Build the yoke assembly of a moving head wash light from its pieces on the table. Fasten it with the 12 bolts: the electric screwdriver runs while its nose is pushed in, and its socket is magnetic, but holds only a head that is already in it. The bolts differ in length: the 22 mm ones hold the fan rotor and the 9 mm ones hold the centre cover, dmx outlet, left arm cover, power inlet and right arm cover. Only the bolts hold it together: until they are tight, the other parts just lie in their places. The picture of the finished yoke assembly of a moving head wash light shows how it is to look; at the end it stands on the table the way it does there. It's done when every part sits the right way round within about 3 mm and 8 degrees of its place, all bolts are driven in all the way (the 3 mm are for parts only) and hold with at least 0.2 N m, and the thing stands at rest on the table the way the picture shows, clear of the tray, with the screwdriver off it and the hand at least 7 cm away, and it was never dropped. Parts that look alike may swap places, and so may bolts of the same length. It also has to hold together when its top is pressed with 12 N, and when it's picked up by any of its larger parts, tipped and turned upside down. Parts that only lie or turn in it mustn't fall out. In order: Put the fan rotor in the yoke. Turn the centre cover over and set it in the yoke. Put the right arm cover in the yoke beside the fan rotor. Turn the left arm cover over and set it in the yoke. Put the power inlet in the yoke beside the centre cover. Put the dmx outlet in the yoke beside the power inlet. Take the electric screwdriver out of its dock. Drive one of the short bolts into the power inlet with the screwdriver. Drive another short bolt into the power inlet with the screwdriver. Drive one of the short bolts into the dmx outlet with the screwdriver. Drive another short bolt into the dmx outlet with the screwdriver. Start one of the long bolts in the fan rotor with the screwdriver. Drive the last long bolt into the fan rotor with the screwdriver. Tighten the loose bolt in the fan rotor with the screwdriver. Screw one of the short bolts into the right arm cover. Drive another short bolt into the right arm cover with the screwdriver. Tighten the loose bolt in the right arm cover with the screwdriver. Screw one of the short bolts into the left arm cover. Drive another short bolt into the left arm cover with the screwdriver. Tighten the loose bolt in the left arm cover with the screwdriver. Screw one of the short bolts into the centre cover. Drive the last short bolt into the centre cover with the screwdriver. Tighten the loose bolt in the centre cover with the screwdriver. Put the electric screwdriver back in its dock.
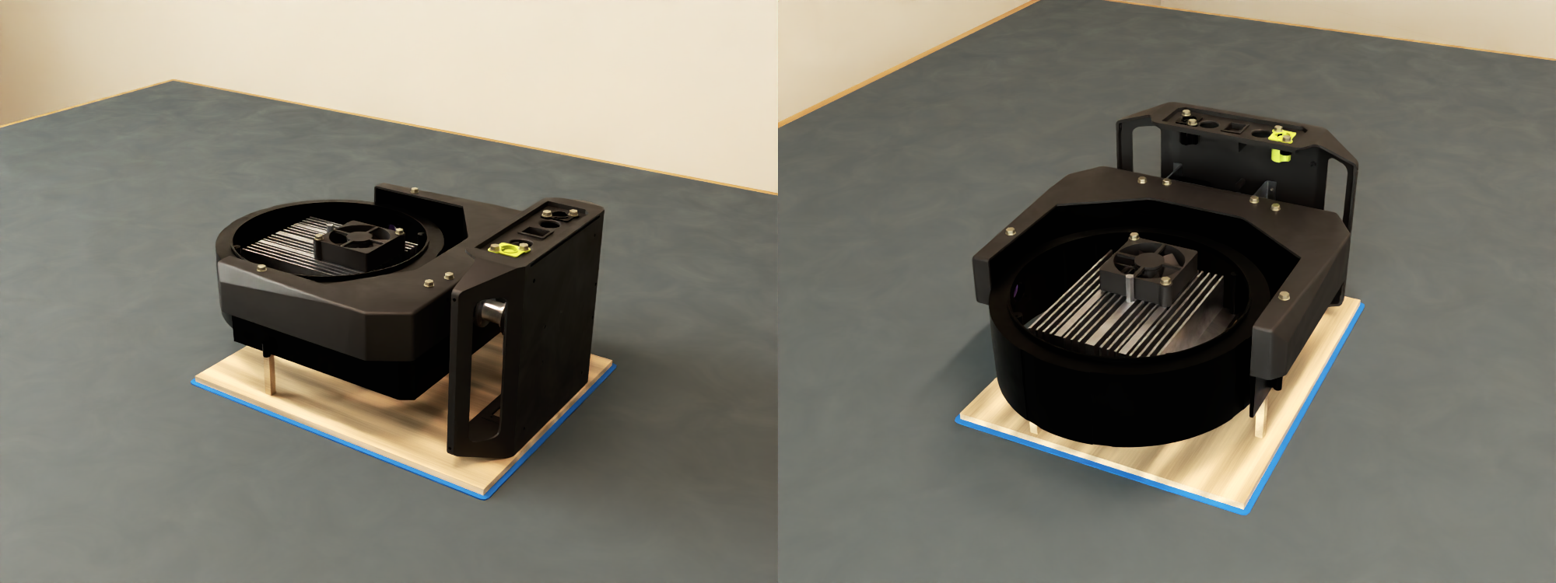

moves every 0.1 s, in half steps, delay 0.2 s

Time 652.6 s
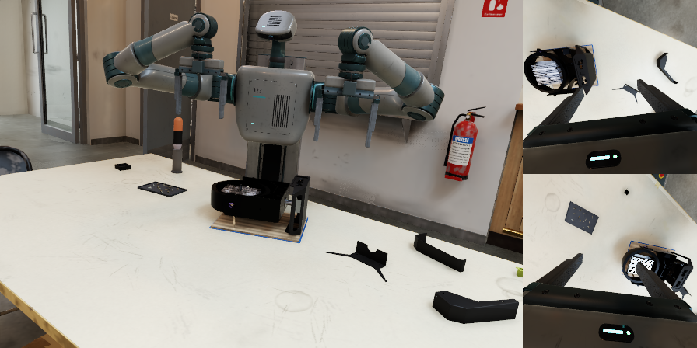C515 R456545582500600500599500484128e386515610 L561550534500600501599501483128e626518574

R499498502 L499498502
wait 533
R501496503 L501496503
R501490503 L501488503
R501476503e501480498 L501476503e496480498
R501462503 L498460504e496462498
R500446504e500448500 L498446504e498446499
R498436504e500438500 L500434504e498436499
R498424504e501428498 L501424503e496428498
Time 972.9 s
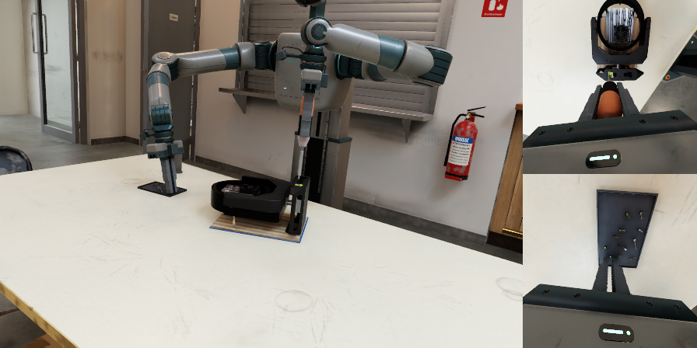C515 R432617601519597487554500584009e407512685 L534546535499600502508498600035e617493550

hold
R501500503500500500491
hold
hold
hold
hold
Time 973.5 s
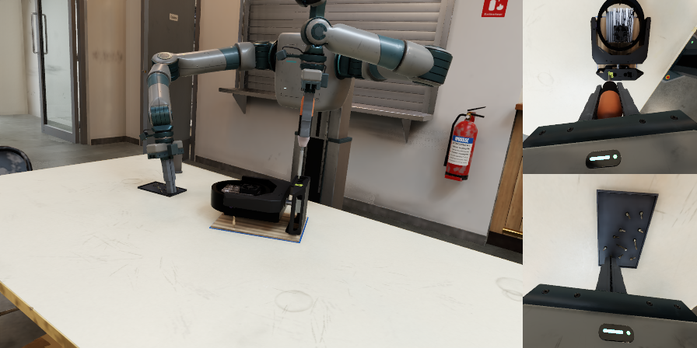C515 R432617601519597488554500584001e407513685 L534546535499600502508499600035e617493550

hold
hold
hold
hold
hold
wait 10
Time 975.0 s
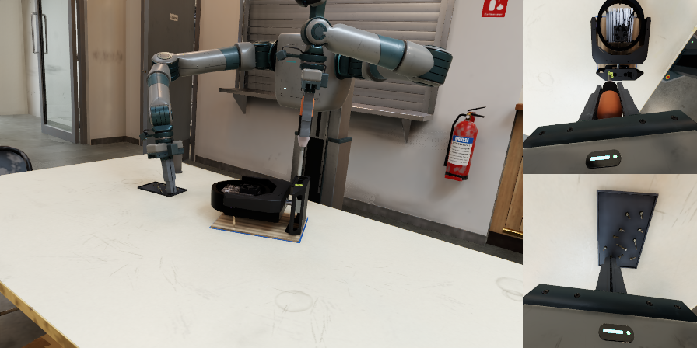C515 R432617601519597488554500584001e407513685 L534546535499600502508499600035e617493550

hold
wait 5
L500498504
L496506505
L494516504
L489520504
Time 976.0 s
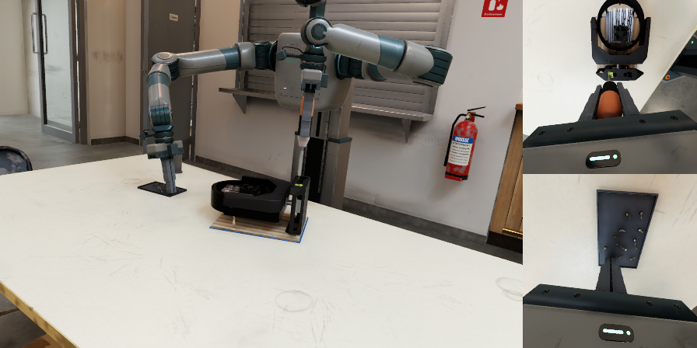C515 R432617601519597488554500584001e407513685 L534546535499600502508499600035e617493550

L492518503
hold
hold
hold
hold
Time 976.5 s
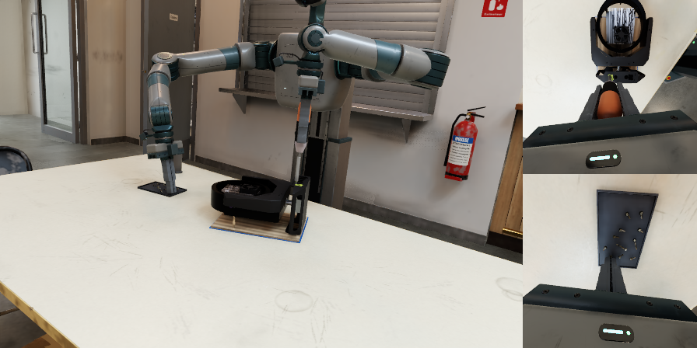C515 R432617601519597488554500584001e407513685 L533550535499600502508499600035e616495550

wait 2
L499498502
L500500500
L500502500
L502502501
L501504503
L501504503
L501504503
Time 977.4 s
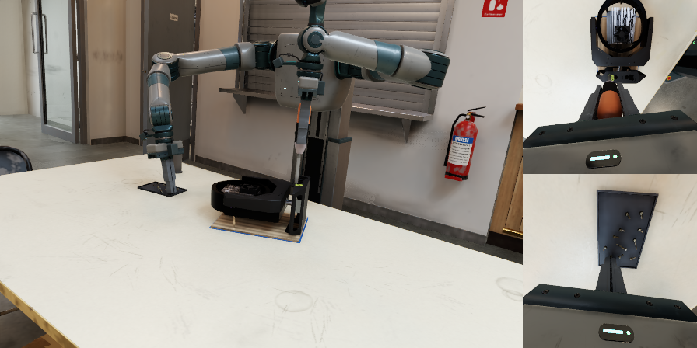C515 R432617601519597488554500584001e407513685 L533551535499600502508498600035e616495550

hold
R501498503 L501496503
hold
hold
hold
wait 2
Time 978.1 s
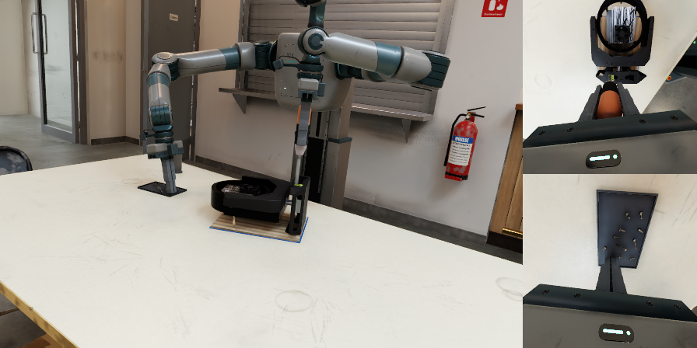C515 R432617601519597488554500584001e407513685 L533552535499600502508498600035e616496550

hold
L498500504
L498504504
L498506504
L501508503
L501508503
L500506504
L498506504
hold
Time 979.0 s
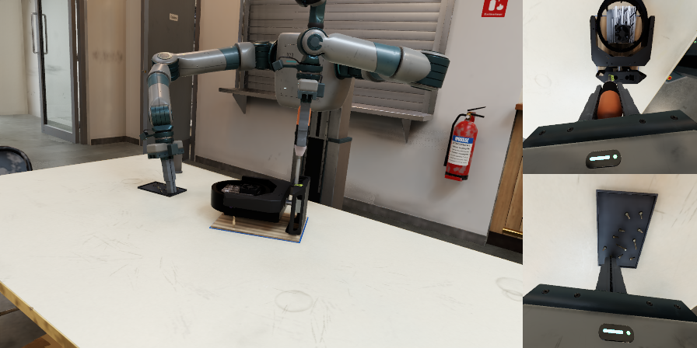C515 R432617601519597488554500584001e407513685 L533553535499600501508499600035e616496550

L500508500
L503508499
L504506502500500500500
L505506504
L503506503
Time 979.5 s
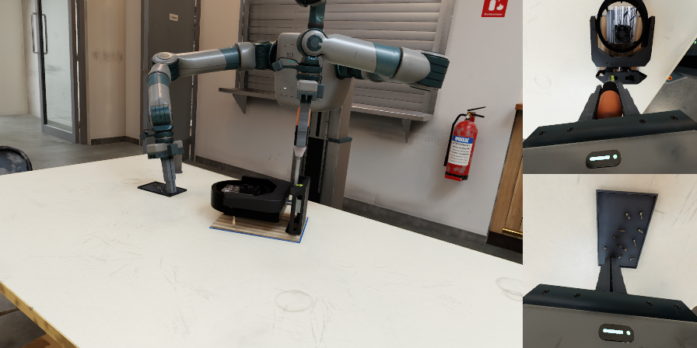C515 R432617601519597488554500584001e407513685 L532553535499600502508499600035e616496550

L501508503
hold
hold
hold
L501508503
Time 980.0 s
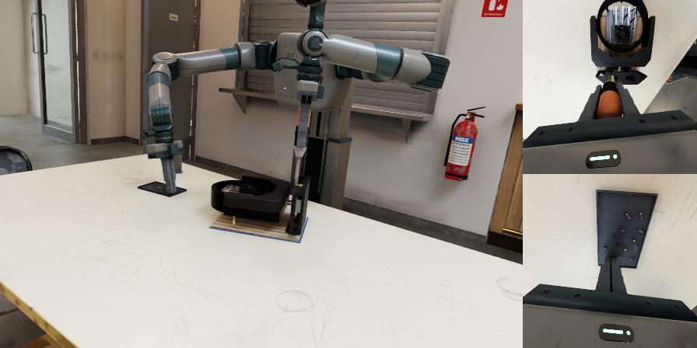C515 R432617601519597488554500584001e407513685 L532553535499600501507499600035e616496550

hold
hold
hold
hold
hold
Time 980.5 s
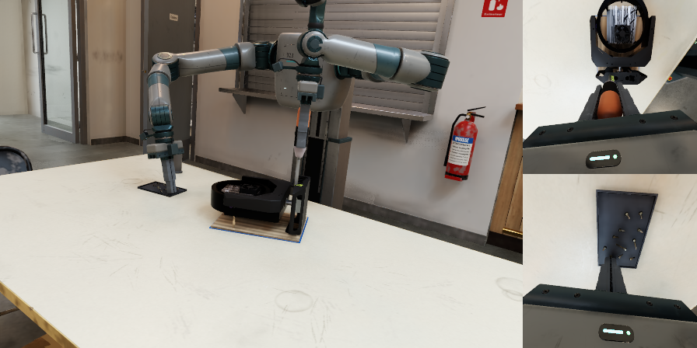C515 R432617601519597488554500584001e407513685 L532554535499600501507499600035e616496550

L501508503
hold
hold
hold
hold
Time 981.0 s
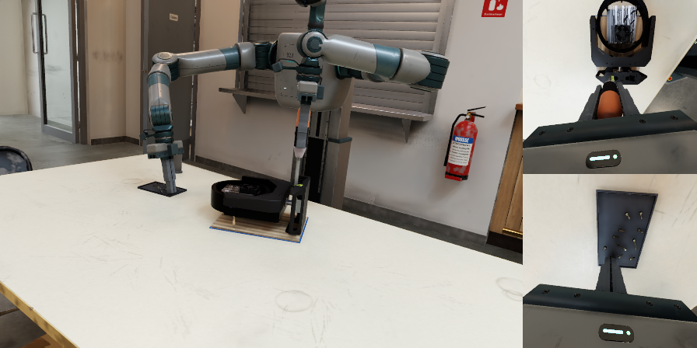C515 R432617601519597488554500584001e407513685 L532554535499600501507499600035e616496550

L503508503
hold
hold
hold
hold
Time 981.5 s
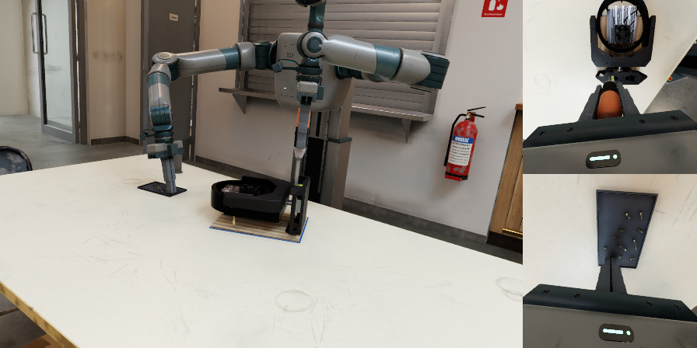C515 R432617601519597488554500584001e407513685 L532554535499600501507499600035e616497550

L501508503
hold
hold
hold
hold
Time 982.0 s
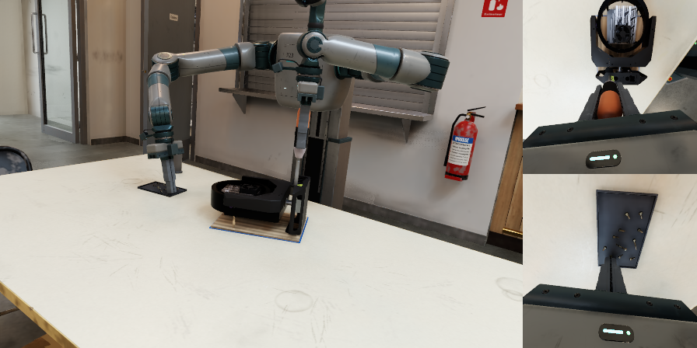C515 R432617601519597488554500584001e407513685 L532554535499600501507499600035e616497550

hold
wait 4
Le483582503
hold
hold
hold
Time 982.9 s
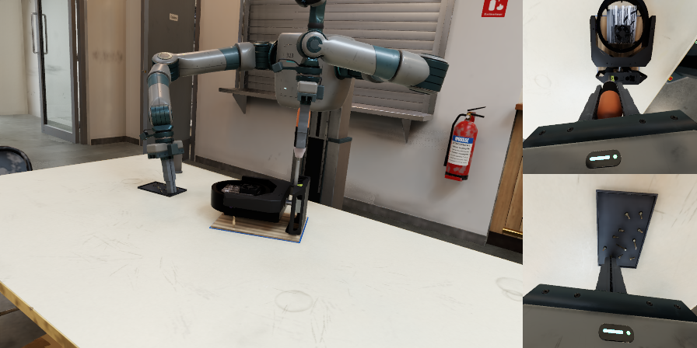C515 R432617601519597487554500584001e407513685 L532554535499600500508500600035e615503550

hold
hold
hold
hold
hold
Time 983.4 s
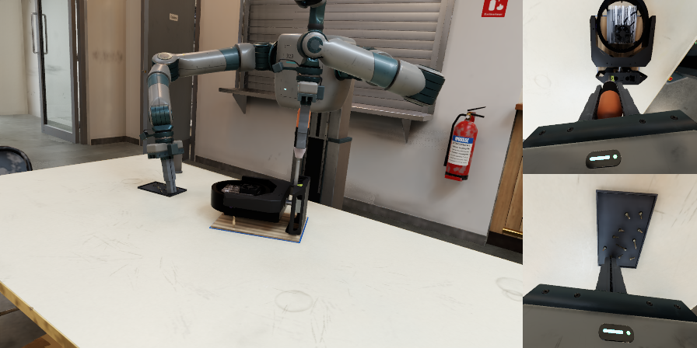C515 R432617601519597488554500584001e407513685 L532554535499600501507499600035e614506550

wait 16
R500496500
R499486502
R499474502
R499460502497496501500
R500454500497488501500 L501506503
R500458500492474503500 L501500503
R499466502489458504500 L502490501e498484499
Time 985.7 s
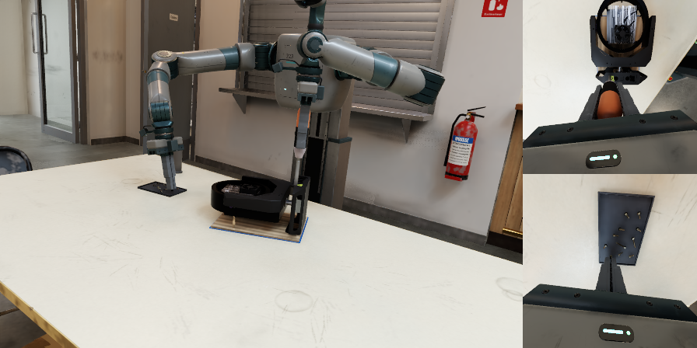C515 R432611601519597487552502585001e406510686 L532554535499600501507499600035e614506550

R496470505485442504500 L502480501e499470497
R495472506482432505500 L501470503
R494474508480428506500 L497462507
R496470509480428506500 L488454512499500502500e486468496
R494470508479428508500 L471466524502500505500e482468496
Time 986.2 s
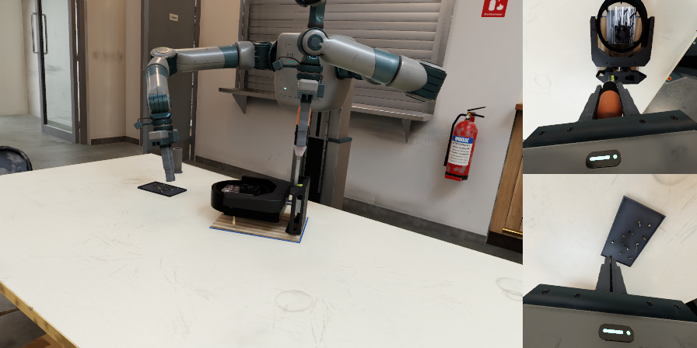C515 R431605602521597485514512598001e404508690 L532551534499600502507499600035e615502550

R494470508479426508500 L454480534507500510500
R492472507478426510500 L429492549511500514500
R492472507476426509500 L411498561514500517500
R491472509476426509500 L395498571515500520500e441516495
R493472510476426509500 L386496578516500523500
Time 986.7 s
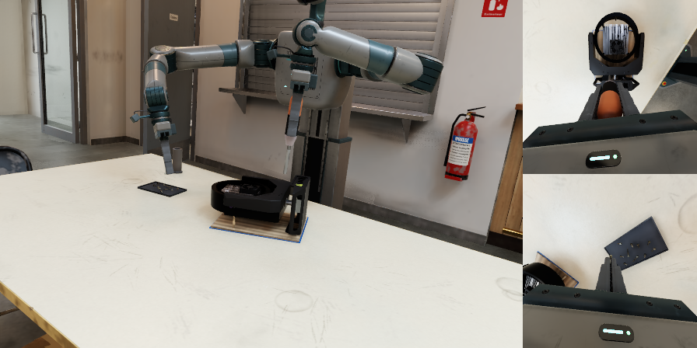C515 R430599603524595482461527588001e402506695 L522547542492599507508494600035e609499549

R493472510476428509500 L384498581516500523500
R497470507475428511500 L384498581517500525500
R495472506475428511500 L383500579515500525500
R494474508475428513500 L381500578518500524500
R492472507475428513500 L377496578518500524500
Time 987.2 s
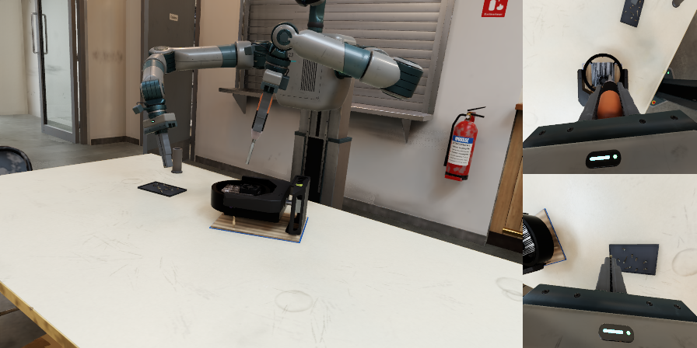C515 R428593604528594479421535550001e401506700 L497548558477595518509484598035e596504549

R492472507475428513500 L376494580518500524500
R493470506475428513500e496496509 L378492581515498525500
R497470507475428513500 L381492578515498525500e422532517
R499470508472428514500 L385494579515500525500
R499468508472428514500 L387498578516500523500
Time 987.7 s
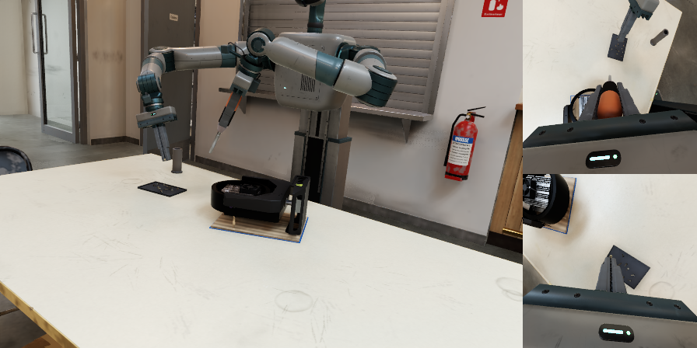C515 R426588605531592477405531497001e399505704 L471547574462587530512473596035e579511551

R496470509472430514500 L396502574514500522500
R494470508471430515500 L407508565513498519500
R495472506472434514500 L427514550509498515500
R498472505474438514500 L447520540507500510500
R498478505479448512500 L466522526
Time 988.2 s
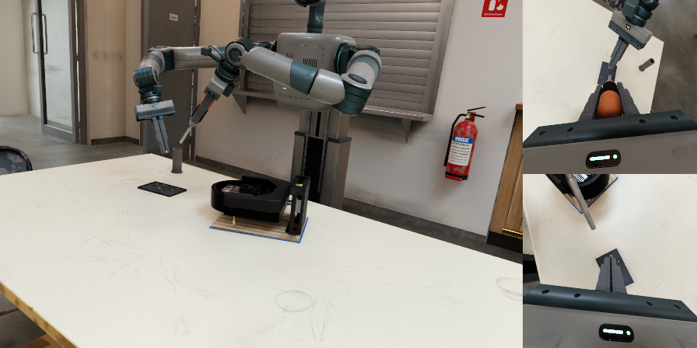C515 R425582607534591474418514445001e398505708 L449548589450578538517465592035e565518557

R499480506482458510500 L481518518
R500488504488468508500
R501490503491478505500 L500502504
hold
hold
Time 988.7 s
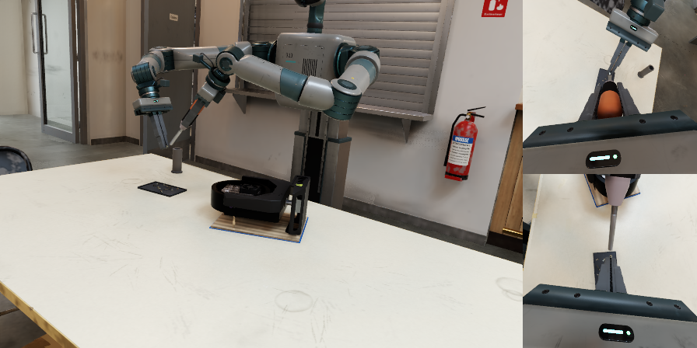C515 R424579608535590473438501421001e398506710 L444552593449576539518464592035e562521559

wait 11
L501496503
L496498505
L492500507
L490500507
L491498505
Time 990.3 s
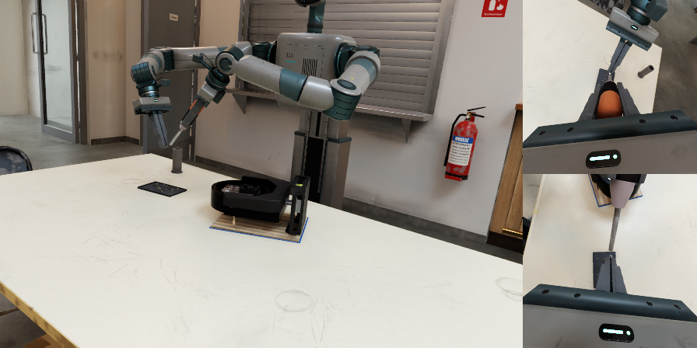C515 R424578608536590473440500420001e398506710 L444553593449576539518464592035e560521559

R504496502
hold
hold
hold
hold
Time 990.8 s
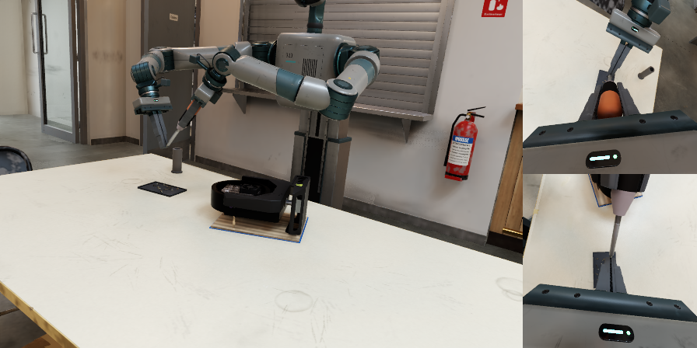C515 R424578608536590473440500420001e398506710 L442553594449576539518464592035e559521560

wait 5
L504496502
hold
L503498503
hold
L503500503
L503500503
L505500504
L503498503
hold
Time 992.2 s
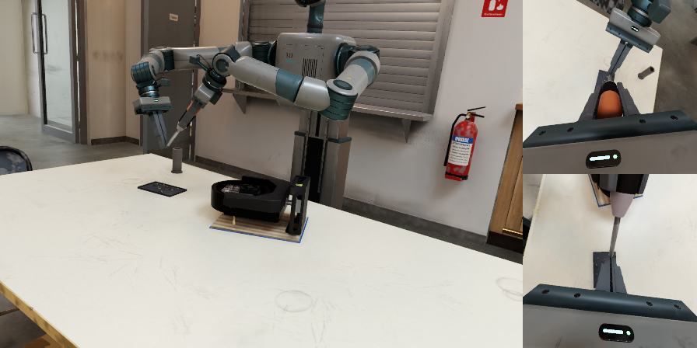C515 R424578608535590473440500420001e398506710 L442554595448576539518465592035e559522560

L499498502
L499498502498504504500
L499500502492512507500
L502500501482526516500
L502498501470546523500
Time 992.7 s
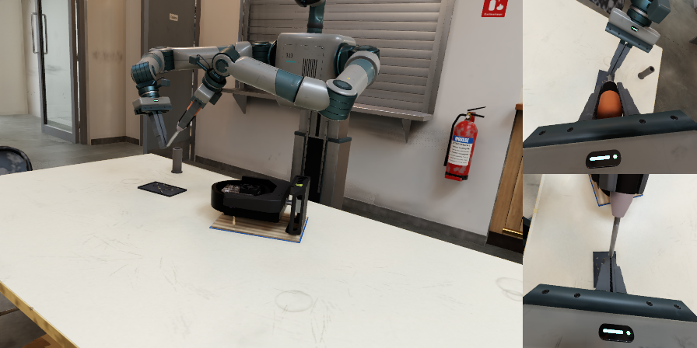C515 R424579608535590474439500420001e398506710 L441554595448576539520466592035e559522560

L502498501458564534500
L502496501449578540500
L501496503443586544500
L502496501440590545500
L502496501443590544500
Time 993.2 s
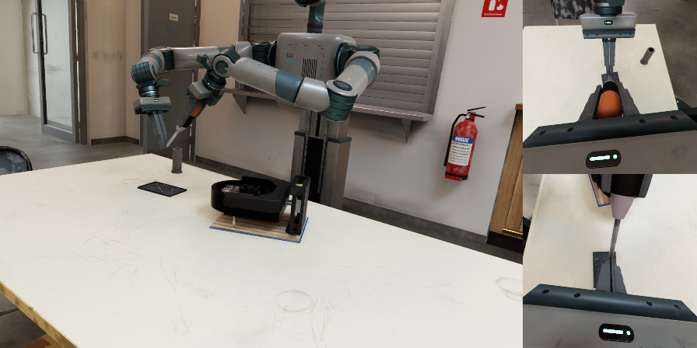C515 R424578608535590473440500420001e398506710 L441554595448576540558497581035e559522560

L504496502446584541500
L504496502453574536500
L503498503463558529500
L503498503473542521500
L503498503486524511500
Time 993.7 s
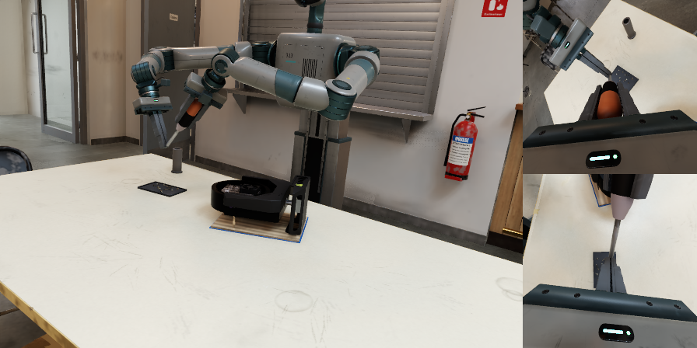C515 R424578608536590473440500420001e398506710 L441554594449576540586545523035e558521560

hold
hold
hold
hold
hold
hold
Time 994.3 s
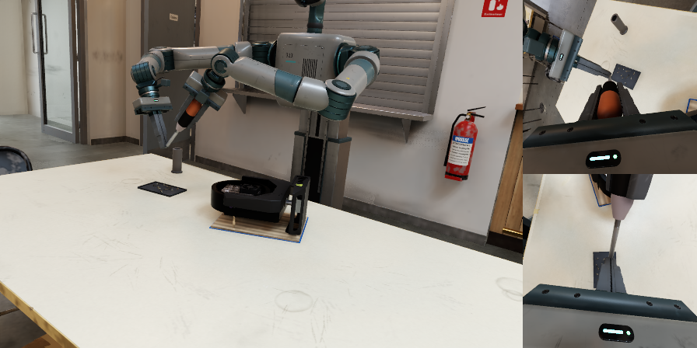C515 R424578608536590474440500420001e398506710 L441554595449576540585551511035e558522560

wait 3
R503498499498500499514
R503498499498500499508
hold
R502498501
hold
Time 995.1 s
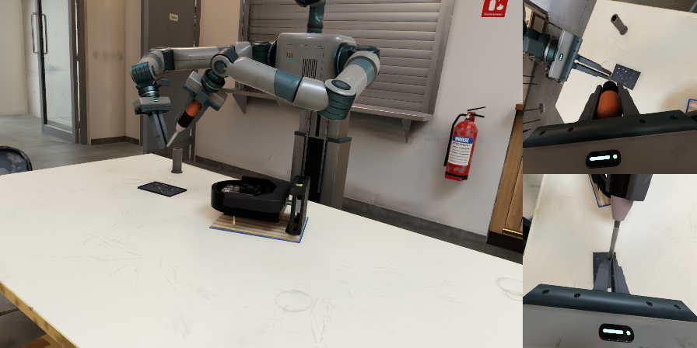C515 R424578608536589473440500420007e398506711 L441554595450576541586550511035e558521560

R501492503
R500488504
R498486504
R498488504
hold
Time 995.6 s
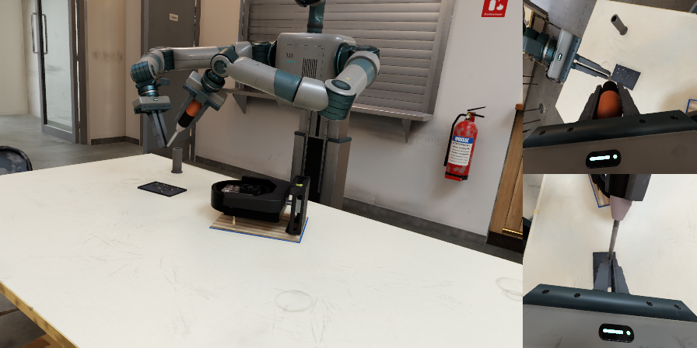C515 R423577608536589473440500420007e398505711 L441554595450576541586551511035e558522560

hold
hold
hold
hold
hold
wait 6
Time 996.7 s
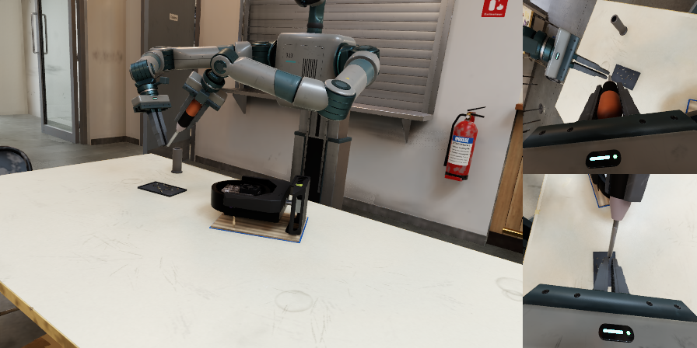C515 R423577608536589473440500420007e398505711 L441554595450576541586551511035e558522560

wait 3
L505494498
R504502502504506502500 L511486494
R503508503511514500500 L521478488501496498500
R502520505520528500500 L538472474501490494500
R500532509528540497500 L558474460502480486500
R501544512535552496500e508498464 L584478441504470477500
R500550515539560496500 L600480429507460470500
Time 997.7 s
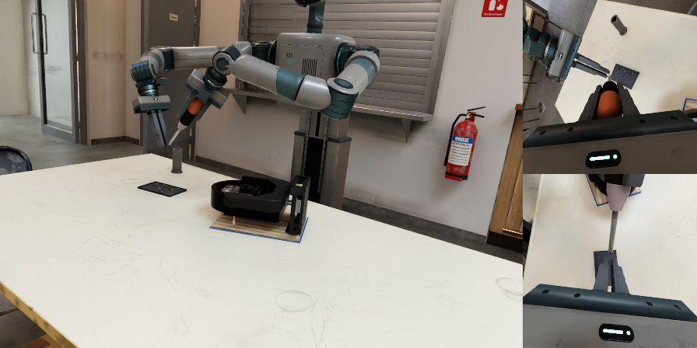C515 R423578609534591475434504425007e398505710 L443552593450577540586549513035e560520559

R498550514540564499500 L613480420507456466500
R498550514541566501500 L617478417508452464500
R496550514540568503500 L620476416508452464500
R498550514540568505500 L623474418508452462500
R496550514538568508500 L624472420508452462500
